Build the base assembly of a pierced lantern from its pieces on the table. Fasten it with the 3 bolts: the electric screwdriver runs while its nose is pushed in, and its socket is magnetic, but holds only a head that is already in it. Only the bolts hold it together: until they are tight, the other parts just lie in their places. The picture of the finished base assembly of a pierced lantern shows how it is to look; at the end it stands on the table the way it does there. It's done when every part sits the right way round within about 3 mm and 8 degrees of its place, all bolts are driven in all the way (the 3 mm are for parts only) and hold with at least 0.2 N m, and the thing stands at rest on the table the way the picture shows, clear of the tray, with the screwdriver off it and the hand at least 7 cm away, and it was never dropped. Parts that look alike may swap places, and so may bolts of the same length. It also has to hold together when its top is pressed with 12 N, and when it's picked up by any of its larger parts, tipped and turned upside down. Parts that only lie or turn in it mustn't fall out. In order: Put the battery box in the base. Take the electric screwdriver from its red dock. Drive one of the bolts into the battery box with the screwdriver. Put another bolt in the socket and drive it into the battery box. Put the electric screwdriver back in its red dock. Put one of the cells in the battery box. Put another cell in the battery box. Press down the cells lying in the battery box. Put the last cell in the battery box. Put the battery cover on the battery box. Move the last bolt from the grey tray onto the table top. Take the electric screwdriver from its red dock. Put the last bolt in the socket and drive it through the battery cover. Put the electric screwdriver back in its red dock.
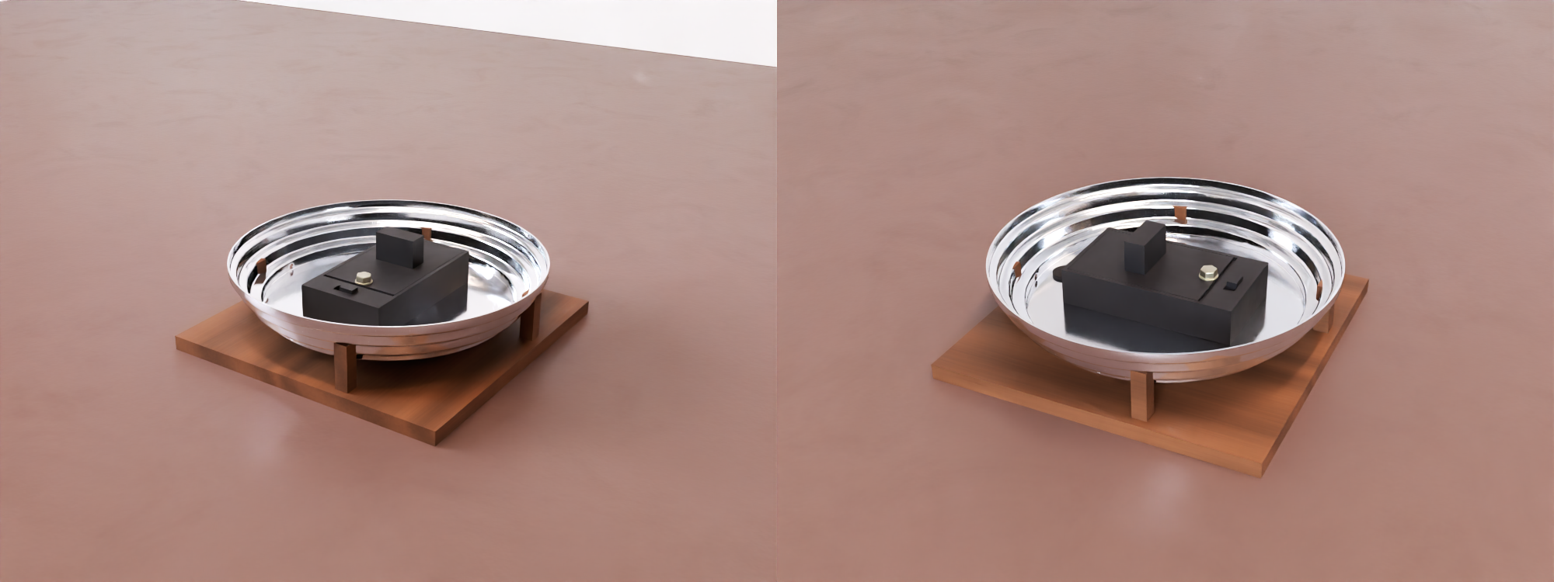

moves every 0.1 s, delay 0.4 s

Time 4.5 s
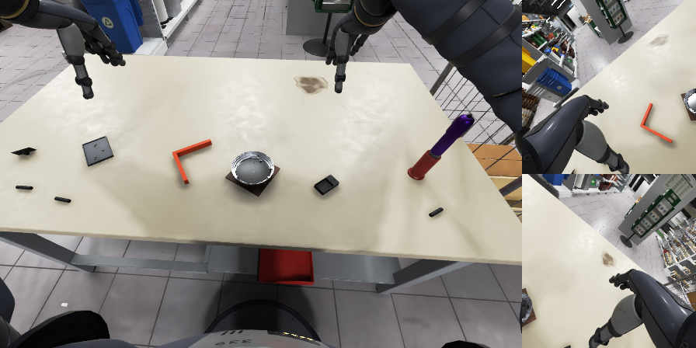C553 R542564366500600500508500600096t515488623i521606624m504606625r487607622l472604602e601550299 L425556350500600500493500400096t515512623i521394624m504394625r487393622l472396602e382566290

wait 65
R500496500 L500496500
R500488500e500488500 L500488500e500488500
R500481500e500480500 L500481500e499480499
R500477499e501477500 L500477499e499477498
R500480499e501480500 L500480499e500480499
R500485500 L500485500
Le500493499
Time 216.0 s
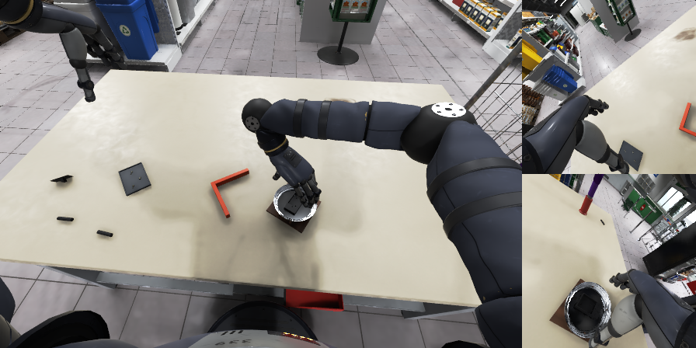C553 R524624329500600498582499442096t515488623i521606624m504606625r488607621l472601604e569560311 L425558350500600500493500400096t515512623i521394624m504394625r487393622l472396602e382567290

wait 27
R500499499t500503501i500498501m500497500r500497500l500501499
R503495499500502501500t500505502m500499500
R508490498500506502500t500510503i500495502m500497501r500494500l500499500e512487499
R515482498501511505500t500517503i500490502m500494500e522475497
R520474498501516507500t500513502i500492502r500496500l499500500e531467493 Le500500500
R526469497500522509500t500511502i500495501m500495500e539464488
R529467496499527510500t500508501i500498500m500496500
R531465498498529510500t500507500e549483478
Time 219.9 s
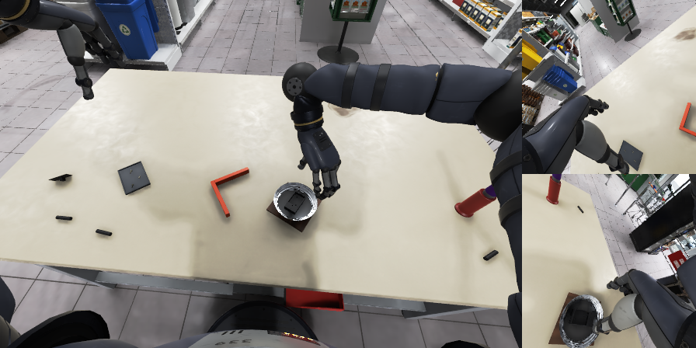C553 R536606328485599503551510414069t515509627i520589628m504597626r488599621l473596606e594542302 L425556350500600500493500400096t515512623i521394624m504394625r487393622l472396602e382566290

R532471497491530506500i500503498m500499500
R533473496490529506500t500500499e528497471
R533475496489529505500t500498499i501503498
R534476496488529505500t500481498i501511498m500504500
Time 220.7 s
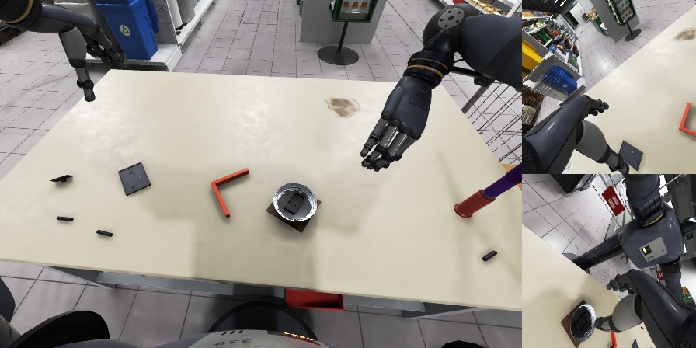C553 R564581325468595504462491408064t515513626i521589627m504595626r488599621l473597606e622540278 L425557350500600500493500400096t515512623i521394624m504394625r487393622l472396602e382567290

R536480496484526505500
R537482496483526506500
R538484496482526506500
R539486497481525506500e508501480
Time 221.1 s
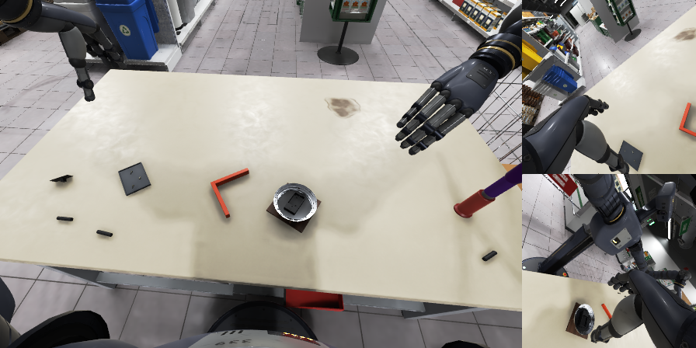C553 R578572324462593498432471432088t515496625i521598626m504598626r488599621l473597606e628541269 L425557350500600500493500400096t515512623i521394624m504394625r487393622l472396602e382567290

R540487498481524506500
R540489497481524507500e506512484
R541492496481524508500
R543495496481524509500
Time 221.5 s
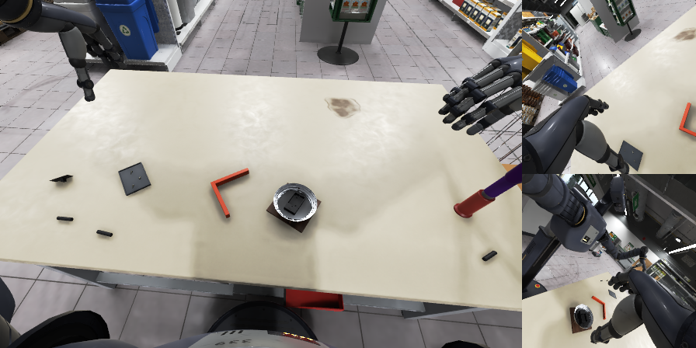C553 R596563321451586491416450479088t515495625i521598625m504598626r488599621l473597606e634544257 L425557350500600500493500400096t515512623i521394624m504394625r487393622l472396602e381567290

R543498496481524510500
R543502496481523510500
R544505497481522511500
R544510496481522512500
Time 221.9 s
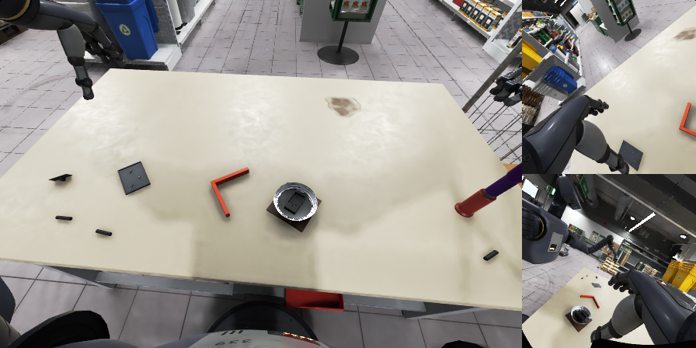C553 R613557320437577488424441526088t515495625i521598625m504598626r488599621l473597606e636548250 L425556350500600500493500400096t515512623i521394624m504394625r487393622l472396602e382566290

R542514495481522513500
R539519495482522514500
R536523496484522514500
R529525497486519513500
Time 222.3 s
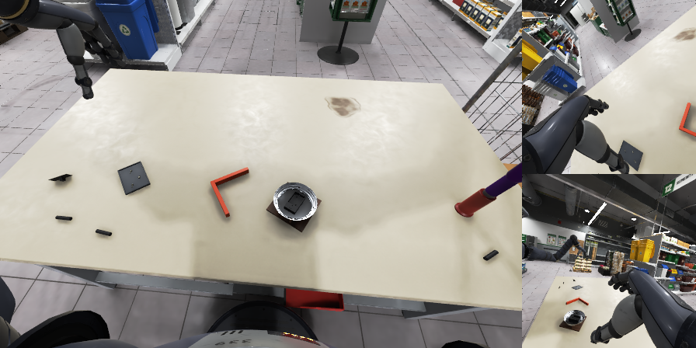C553 R630557318423564492446442561088t515495625i521598625m504598626r488599621l473597606e637552247 L425556350500600500493500400096t515512623i521394624m504394625r487393622l472396602e382566290

R521526498489516512500
R518526499490515512500
R516527498491514512500
R515529497492514511500
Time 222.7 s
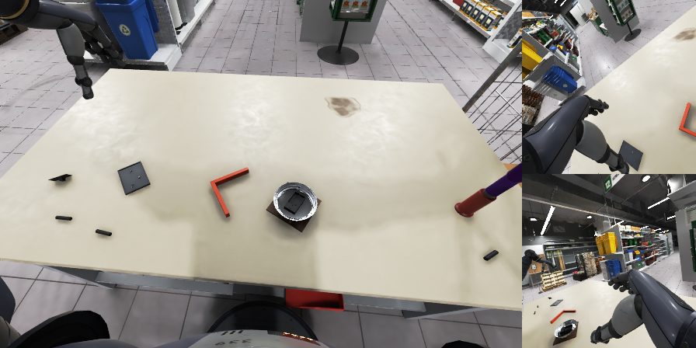C553 R648566317410543508487457589088t515495625i521598625m504598626r488599621l473597606e638560241 L425556350500600500493500400096t515512623i521394624m504394625r487393622l472396602e382566290

R514530497492514511500
R511533498492515514500
R508537498493516516500
R506540498493517516500e487531477
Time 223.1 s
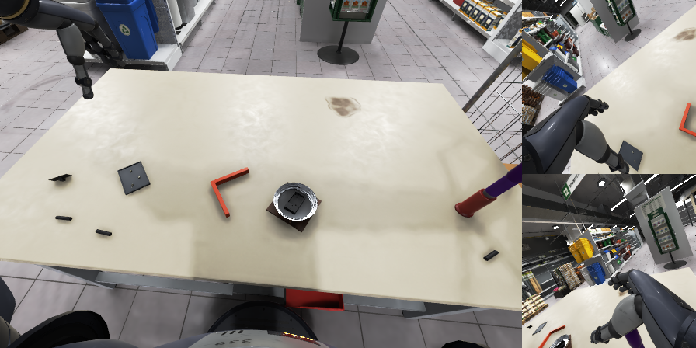C553 R655575317407529521511469594088t515495625i521598625m504598626r488599621l473597606e637567236 L425556350500600500493500400096t515512623i521394624m504394625r487393622l472396602e382566290

R503538501494516514500e484533482
R500533503496512511500e485531489
R498524504498508508500
R498513504499504504500
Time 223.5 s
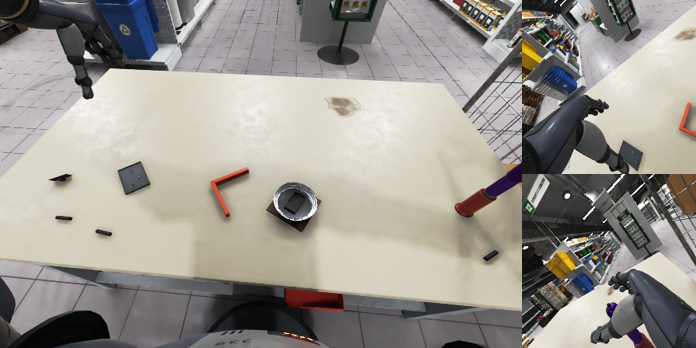C553 R660589316409513539537485591088t515495625i521598625m504598626r488599621l473597606e635577227 L425556350500600500493500400096t515512623i521394624m504394625r487393622l472396602e382566290

hold
hold
R499499500500500500500
R499500500
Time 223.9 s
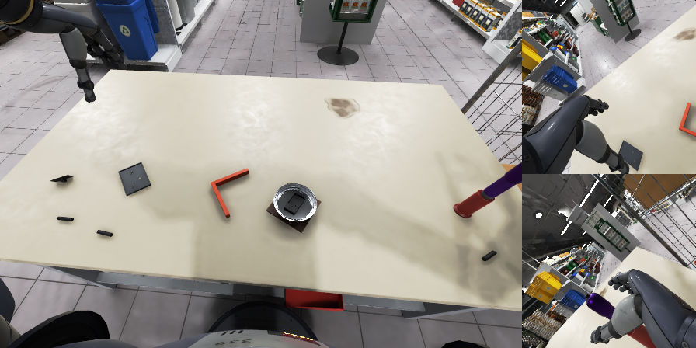C553 R661605318417500556556499583088t515495625i521598625m504598626r488599621l473597606e629591221 L425557350500600500493500400096t515512623i521394624m504394625r487393622l472396602e381567290

hold
hold
hold
hold
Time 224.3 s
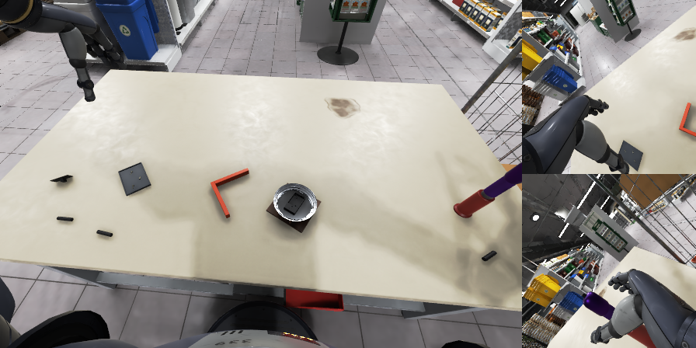C553 R661605318417500556556500583088t515495625i521598625m504598626r488599621l473597606e628591221 L425557350500600500493500400096t515512623i521394624m504394625r487393622l472396602e382567290

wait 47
R498500503e497505501
R494500506
R488499510e493511500
R483499513e490515500
R478499517e488517501
R476499519e488518503
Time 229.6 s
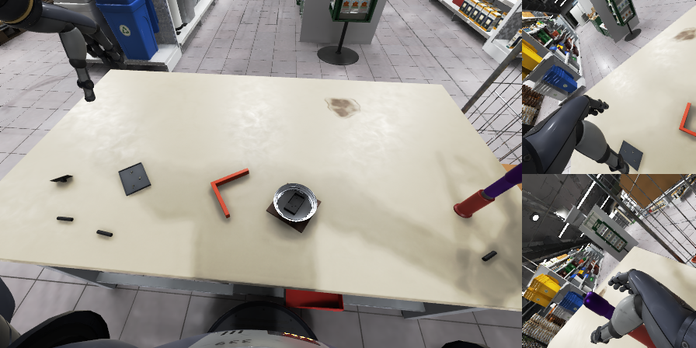C553 R661605319417500556556500583088t515495625i521598625m504598626r488599621l473597606e628592221 L425557350500600500493500400096t515512623i521394624m504394625r487393622l472396602e381567290

R476499518
R478499515
R482499512
R486500510
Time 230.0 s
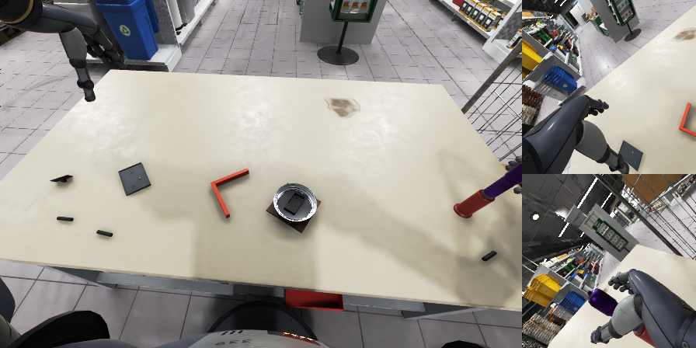C553 R654605325417500556556500583088t515495625i521598625m504598626r488599621l473597606e624598222 L425557350500600500493500400096t515512623i521394624m504394625r487393622l472396602e381567290

R490500507
R495500504
R498500502
hold
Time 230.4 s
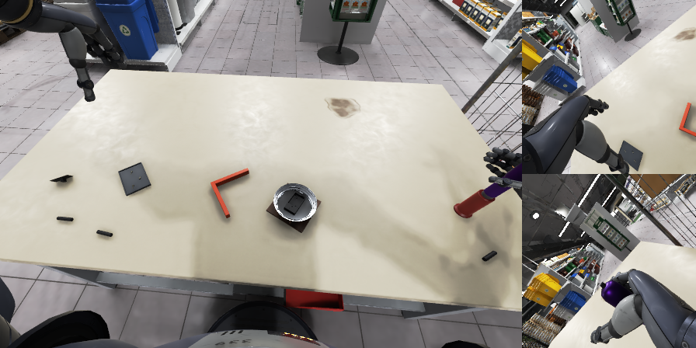C553 R644605332417500556556500583088t515495625i521598625m504598626r488599621l473597606e621602222 L425557350500600500493500400096t515512623i521394624m504394625r487393622l472396602e382567290

hold
hold
hold
hold
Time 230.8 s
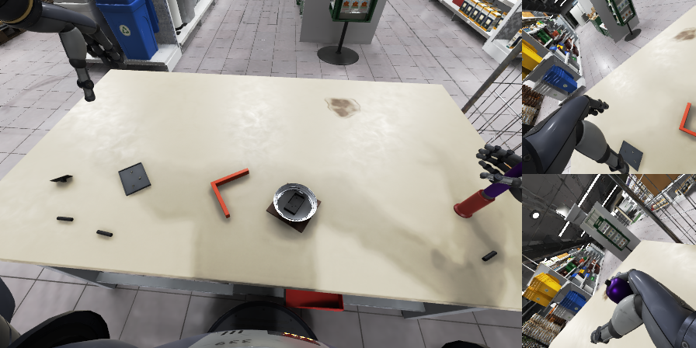C553 R641605334417500556556500583088t515495625i521598625m504598626r488599621l473597606e621603223 L425557350500600500493500400096t515512623i521394624m504394625r487393622l472396602e382567290

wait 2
Rt503507501i500484500m500494499r500498500
Rt510523501i500455488m501469492r500480499l500495502
Rt517552491i499443458m501445466r501450483l502469502
Rt513555484i499461443m501451445r502441452l506442482
Rt510544479i499489456m501474450r502461442l506447452
Rt503523485i500503480m500495473r501487456l501473450
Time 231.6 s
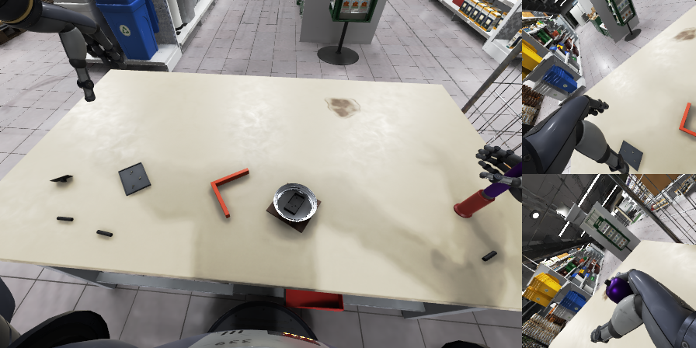C553 R642605334417500556556500583078t516498625i521589626m504595625r488598621l473597606e621603223 L425557350500600500493500400096t515512623i521394624m504394625r487393622l472396602e382567290

Rt501515488i501505488l500497468
Rt503511490i501504486m500501489r500502488l500504485
Rt502507493i501504485m501501488r500503488l500504489
Rt501509492i501505484m501502487r500504487l499508487
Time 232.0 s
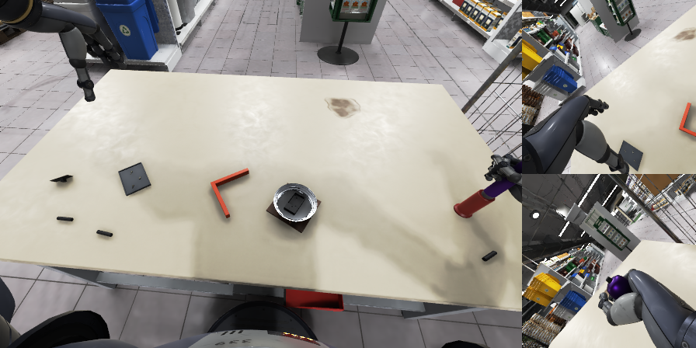C553 R641605334417499556556500583000t533557609i520539576m505539576r490536571l478534569e621603223 L425557350500600500493500400096t515512623i521394624m504394625r487393622l472396602e382567289

Rt501510493i501507485m501502486r500504487l500508486
Rt502511492i501507483m500503485r500505486l500509486
Rt502511493i501508484m500503485r500506485l500510485
Rt502512493i501508482m500504484r500507486
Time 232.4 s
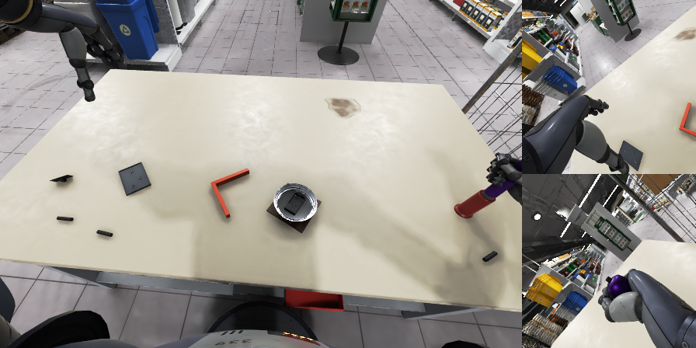C553 R641605334417498556556499583000t533559604i520538575m505538575r490535568l478533565e620604223 L425557350500600500493500400096t515512623i521394624m504394625r487393622l472396602e382567289

R503500497t501512493i501508483m500505483r500508485
Rt501513492l499510485
Ri501508482m501505482r500508484
Rt501514492
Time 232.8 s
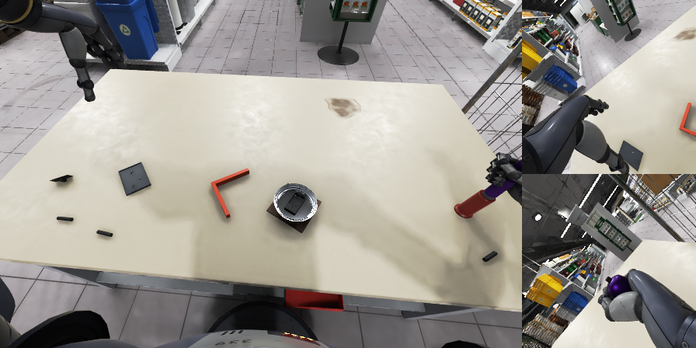C553 R641605334417498556556499583000t534561603i520538574m505538574r490535567l478532563e620604223 L425557350500600500493500400096t515512623i521394624m504394625r487393622l472396602e382567289

Rt501515491m501505482r500508484l500510485
Rt501514492i501508481m501505481r500508484
Rr500508483l500510485
Rl500510485
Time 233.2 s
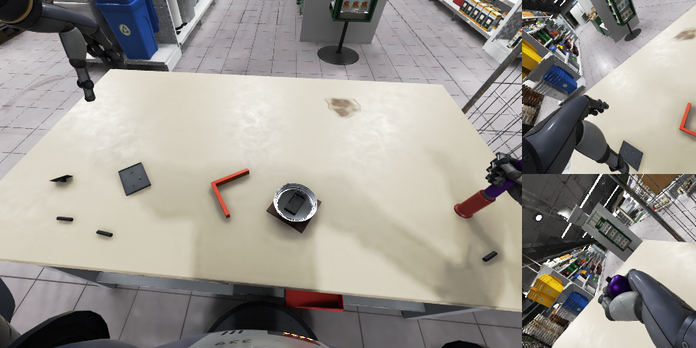C553 R641605334417498556556499583000t534561603i520538574m505537573r490534567l478532563e620604223 L425557350500600500493500400096t515512623i521394624m504394625r487393622l472396602e382567289

Ri501508481m500505481r500508483
Ri501508480m500505480r500508483l500511485
Rr500508482
Ri501508480m501505480l500511485
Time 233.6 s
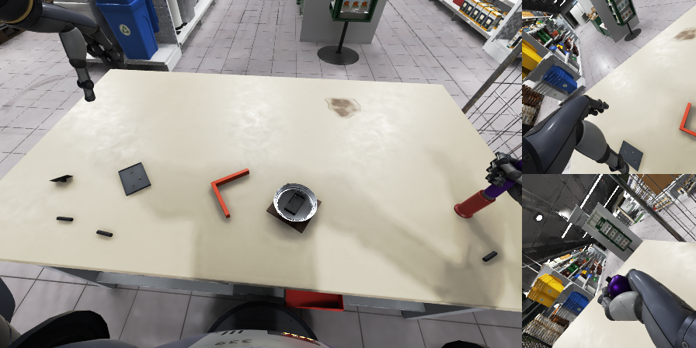C553 R641605334417497556556499583000t535560605i520537574m506537573r491534566l479532562e620604223 L425557350500600500493500400096t515512623i521394624m504394625r487393622l472396602e382567289

Rm501505479r500508482
Ri501508479r500508482l500511485
Rt500514491
Rm501505479r500509483
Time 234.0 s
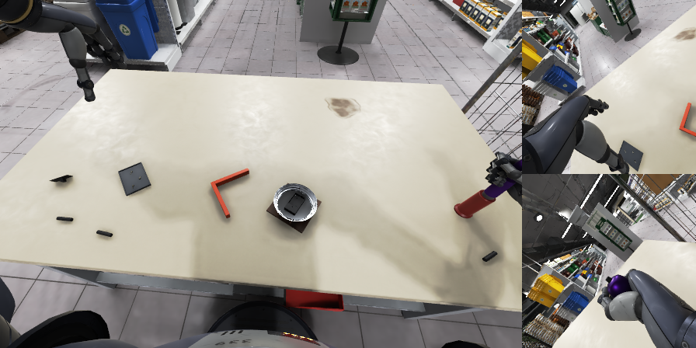C553 R641604334417497556556498583000t535560605i520537573m505536573r491533566l479531562e620605223 L425557350500600500493500400096t515512623i521394624m504394625r487393622l472396602e382567289

Ri501508479l500511485
hold
Rm501505478
hold
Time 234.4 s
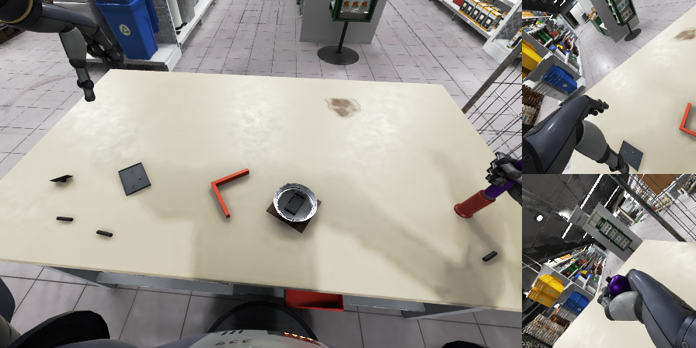C553 R641604334417497556556498583000t535560605i520536573m505536572r491532564l479531561e620605223 L425557350500600500493500400096t515512623i521394624m504394625r487393622l472396602e382567289

Rt499514491
Ri501508479
hold
hold
hold
Rr500510484
Rl500511485
Rt500514492
Rr499510485
hold
Rt501512492
Rm500506479
Rt500512492r500510485l499511486
hold
hold
hold
hold
Rm501506479r500510486
Ri502508479
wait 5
Ri501508479l499510486
hold
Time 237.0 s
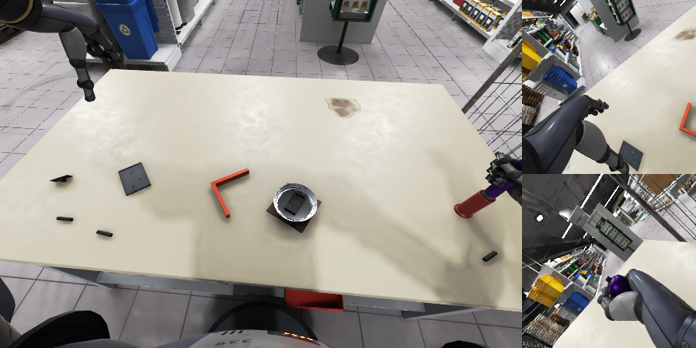C553 R641604334417497555555498583000t534560605i520536573m505536572r491532565l478531562e620605224 L425557350500600500493500400096t515512623i521394624m504394625r487393622l472396602e382567289

hold
Rt499511493r499510486l499511487
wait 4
Rt500511494 Li499500500m500508500r500503501
Li497500500m500530494r500525500l501510505
Li495500500m501553474r501555484l504540505
Rr500510486 Li495500500m502552453r502559458l507562484
Lm502531457r502539446l506553457
Lm501510474r502514465l503526456
Rt500512493 Ll500503472
Rl499510486 Lr500500498l500499493
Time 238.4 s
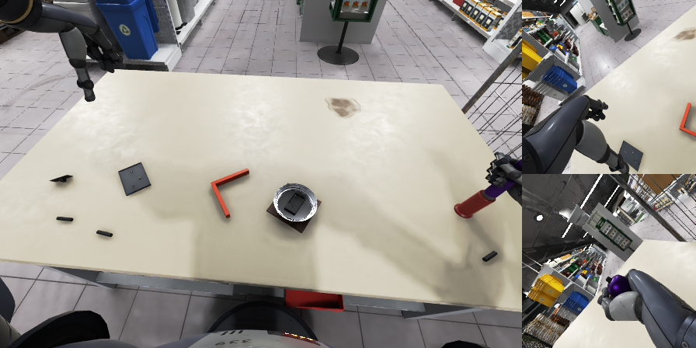C553 R641604334417497555555498583000t534560605i520536573m505536572r491532565l478531562e620604223 L425557350500600500493500400087t515512623i518395624m504426618r488421621l473409608e382567289

Lr500499496l500499496
hold
Lr500500498l501500498
Lr500500499
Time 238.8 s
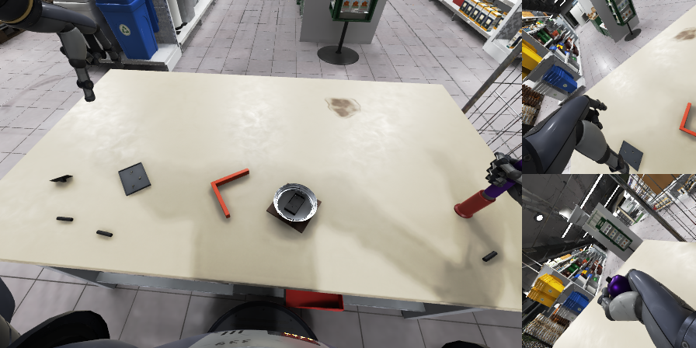C553 R641604334417497555555498583000t534560606i520536573m505536572r491532565l478531562e620604223 L425557350500600500493500400071t515512623i515395624m506456575r490460571l478462564e382567289

Rt500512492
Lr500500499
Rl500510486
hold
hold
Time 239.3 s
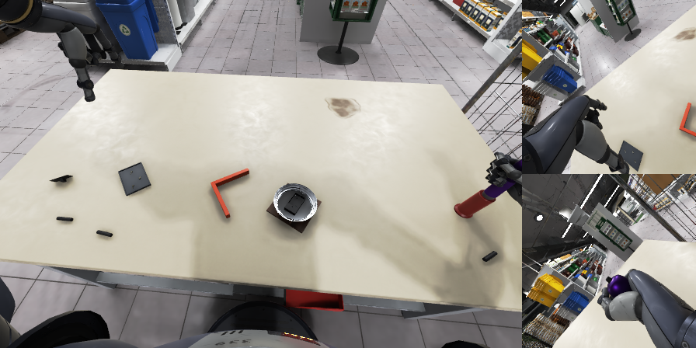C553 R641604334417497555555498583000t534560605i520536573m505536572r491532565l478531561e620604223 L425557350500600500493500400072t515512623i515395624m506457575r490460566l479461560e382567289

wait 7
R504499497 L500500499t500493502i500513502
R504497496t500511494 L497502499500498500500t500488501i500517498e495498494
R504492496 L493506500501495499500t500489501i500516496e490497488
R504483496 L488514500501491499500t500490499i500512487e485497481
R504474496 L483524500502487498500t500491495i501512485
R503466496 L479533501502482497500t500489488i501511488e483505470
R501461497i501508479 L477541502502479497500t500488483i501510494
R499457498t499512493 L477546504503477497500t500490487i501509499
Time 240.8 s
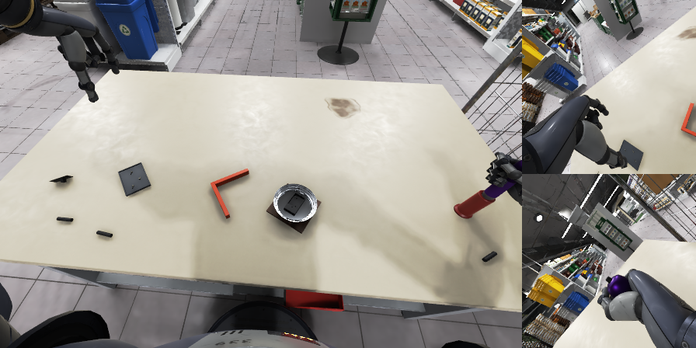C553 R640604334417497555555499583000t534560605i520536573m505536572r491532565l478531561e620604223 L424559350500600500496500400052t515502625i515412623m506457575r490460566l479461560e379566286

R493458499496500499500 L478548504503477497500t501489493i501512500
R483460501496498501500 L480548503503477497500t501489497i501511500
R472466503497496504500 L481548502503476497500t502488499i501505500
R461477507499494506500e502499500 L482548502502476497500i500504500
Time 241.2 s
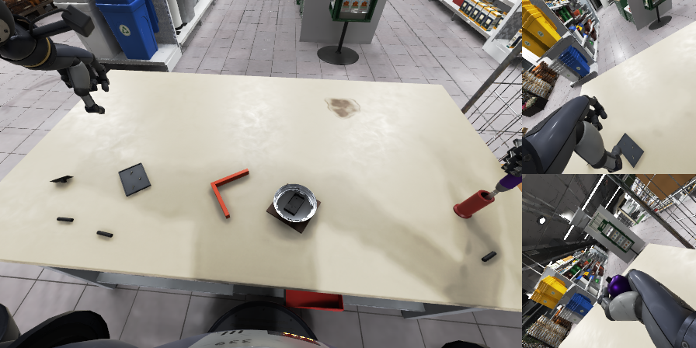C553 R641591334417496555556498583000t534559606i520536573m505536572r491532565l478531561e623600221 L416574352504600503521502402032t516488614i516426608m506457575r490460566l479461560e372568275

R454485510501493508500t500512492 L482548502502476497500t501495500i500502500
R451490511501493509500 L483548503502476498500t500494500
R450493509502492509500l499510487 L484547504503476498500t500500499i501506498m500500499r500500499l500499499e507518502
R452495507502492509500r500511487 L484546504503476497500t500493496i502512494m500500497r500500497l500500498
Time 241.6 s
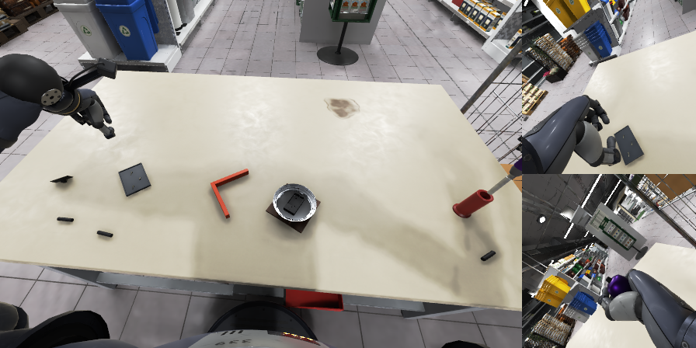C553 R633575335415494553553502585000t534560606i520536573m505535572r491532564l478531561e627593218 L407595354507599509554504416012t517475606i518438608m506457574r490460566l479461560e370573267

R452497507502492510500m501506479 L484546504503477497500t502487492i504516490m500500497l500500497
R449498508501492510500e491513512 L485547503502478497500t501487494i502511494m500500497r500500497l501500497
R447500509501492509500 L487545502502480498500t499503503i498491505m500500502r500500502l500500502
R446500509502492509500 L491540502502484498500t499504504r500500502l500500502
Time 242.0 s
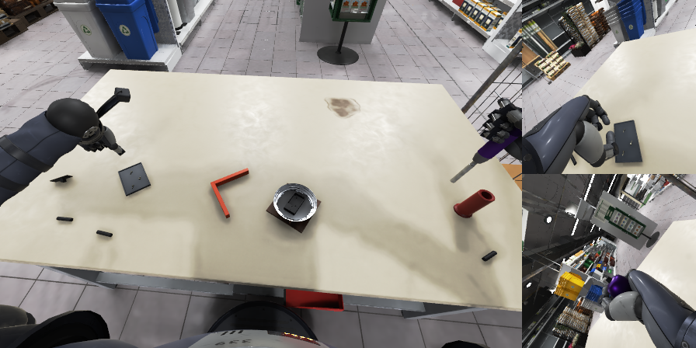C553 R612569339412481543542506590000t534560605i520536573m505535572r491532564l478531561e625597221 L399615356507599515581504441004t518468606i518440608m506457574r490460566l479461560e372580266

R447500509502493509500l500511488e483518520 L495531501501488499500i498491504m500500503
R447501509502493509500 L496521500501493499500i499496501r500500501l500500501
R447502508502492509500 L497511500501496500500
R446502508501492510500e474520523 L498504499
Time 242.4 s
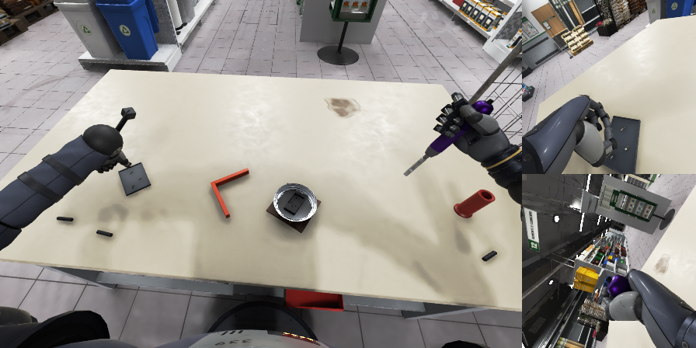C553 R590568342411466531530509595000t534560605i520536572m505535572r491532564l478531561e620604227 L393635357505598520596501471000t518461603i521449604m506457571r490460563l479461557e377590268

R445502509501492510500t500511494
R445503508502492509500
R446504508502492509500r499511487
R448503508501493509500e460515521 L500500500
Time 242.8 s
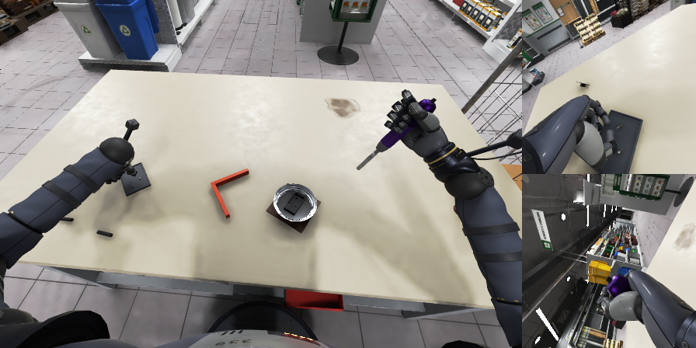C553 R567569346414452519517509598000t534560605i520536572m505535572r491532564l478531561e610614237 L391646358504597522599500483001t517465606i518440608m506457574r490460566l479461559e381595269

R452503508501493508500
R459504506501494507500t500512493
R469504503501496505500
R478503502501497503500
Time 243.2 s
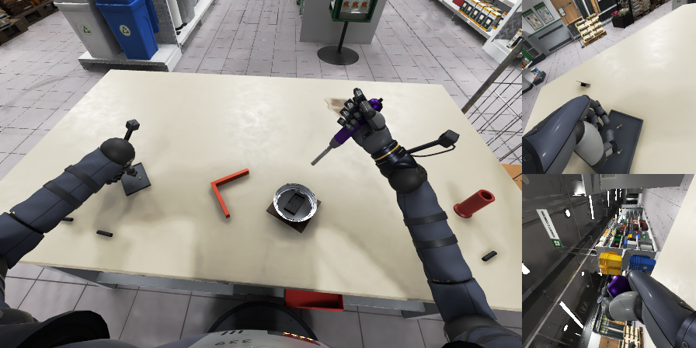C553 R544569349421438507503508600000t534560605i520536572m505535571r491532564l478531561e593624247 L391646358504597522599500484002t517465606i518440608m506457574r490460566l479461560e381595268

R487501501500498502500
R495500500
Rt500512492
R501499499500500499500
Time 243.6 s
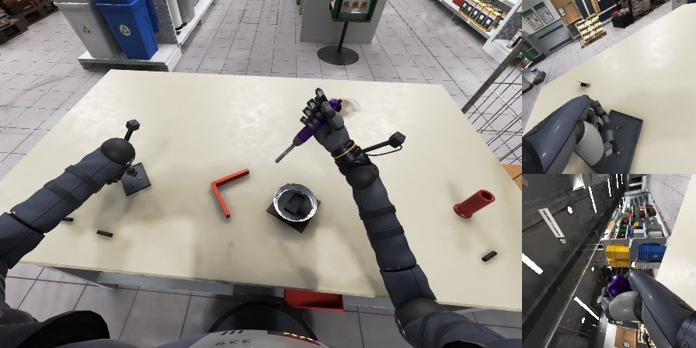C553 R526571352429430499494505600000t534560606i520536572m505535571r491532564l478531561e577628253 L391646358504597522599500484002t517465606i518440608m506457574r490460566l479461560e381595268

R500499499l499511489
hold
Rt499512493
R500499500
